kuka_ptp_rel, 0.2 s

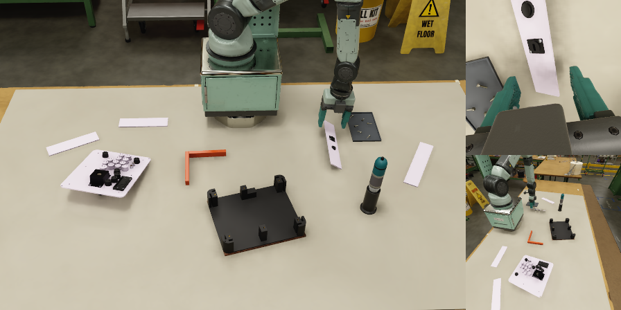R joints -69 48 0 125 -4 11 75, 137 301 56, -1 -7 -100, -4 -100 7, 66. Camera 1419 -57 1168, -71 2 -70, 2 100 0

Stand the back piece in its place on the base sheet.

PTP_REL {A1 -0.16, A2 0.46, A3 -0.04, A4 0.01, A5 0.06, A6 -0.48, A7 0.07}
GRIP(73.4)
